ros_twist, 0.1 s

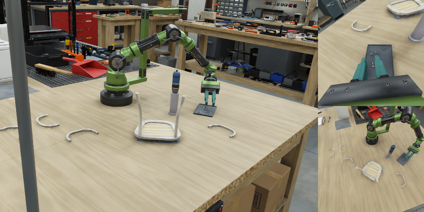R 390 292 42, 50 -63 -59, -78 -62 0, 25. Camera 1208 -1032 596, -62 70 -36, 73 68 6

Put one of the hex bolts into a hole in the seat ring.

twist: {linear: {x: 0.000, y: 0.000, z: -0.020}, angular: {x: 0.00, y: 0.00, z: 0.00}}
gripper: {position: 0.017}
